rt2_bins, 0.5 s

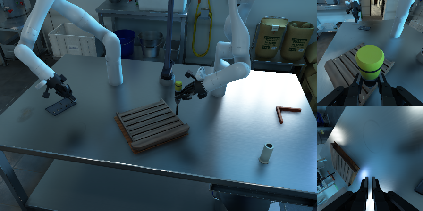R 441 -433 130, 0 63 -78, -32 -74 -59, 8. L 393 129 190, -11 -80 -59, -99 15 -1, 31. Camera 1415 219 914, -78 -15 -61, -19 98 0

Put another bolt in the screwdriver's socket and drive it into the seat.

0 117 112 122 98 162 72 229 128 128 128 128 128 128 254
